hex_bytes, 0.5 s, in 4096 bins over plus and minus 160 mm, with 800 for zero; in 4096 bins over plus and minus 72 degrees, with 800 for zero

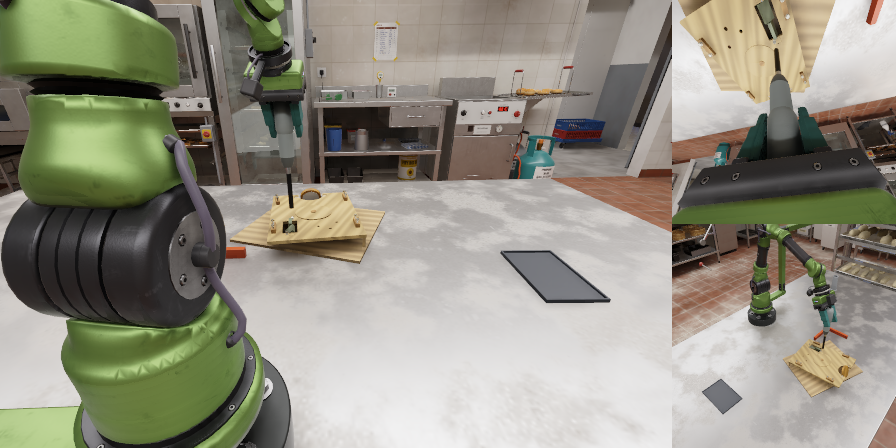R -99 90 636, 4 88 47, -100 1 7, 40. Camera 314, -1 43 90, 100 1 0

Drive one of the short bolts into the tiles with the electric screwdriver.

80D7E881E8057FC80BC90
